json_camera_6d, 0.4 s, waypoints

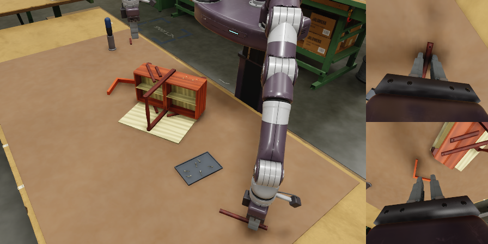R -209 -378 1247, 0 77 64, 24 62 -74, 20. L 216 300 871, 0 77 64, -41 59 -70, 22. Base. Camera 802, 0 -77 -64
{"right": {"position": [-0.209, -0.378, 1.247], "rotation": [0.970, -0.159, 0.184, 0.243, 0.622, -0.744], "gripper": 0.020}, "left": {"position": [0.216, 0.300, 0.871], "rotation": [0.912, 0.261, -0.316, -0.410, 0.586, -0.698], "gripper": 0.022}, "base": [0.000, 0.000, 0.000]}

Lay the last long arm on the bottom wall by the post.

{"right": {"position": [-0.209, -0.378, 1.246], "rotation": [0.970, -0.159, 0.184, 0.243, 0.622, -0.744], "gripper": 0.020}, "left": {"position": [0.216, 0.298, 0.870], "rotation": [0.912, 0.261, -0.316, -0.410, 0.586, -0.699], "gripper": 0.022}, "base": [0.000, 0.000, 0.000]}
